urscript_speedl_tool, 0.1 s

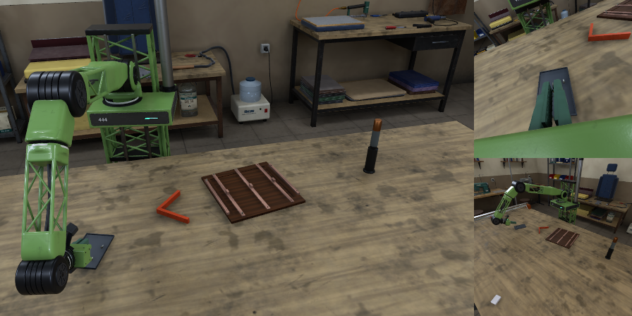R -455 795 888, 2 39 92, 100 1 -3, 6. Base. Camera 874, 0 50 87, 100 1 0

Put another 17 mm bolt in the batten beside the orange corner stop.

speedl(in_tool([0.000, 0.000, 0.000, 0.00, 0.00, 0.00]), a=5)
rq_move(255)
set_base([-0.019, 0.110, -0.04])
